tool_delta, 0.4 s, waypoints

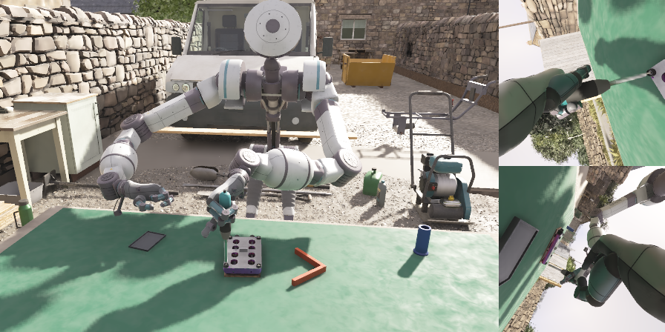R -309 549 1171, 46 1 -89, 89 -7 46, 9, tips 24 37 134, 26 79 135, 9 55 93. L -39 496 923, 38 39 -84, 90 3 43, 0, tips 85 -118 97, 30 -39 89, 7 -40 73. Base. Camera 689, 0 33 95, 100 0 0

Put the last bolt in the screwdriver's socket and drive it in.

R499500500499500500499t500500500i500500500m500500500 L502500501500501500500t498500500i501500493m500495499 B500500500
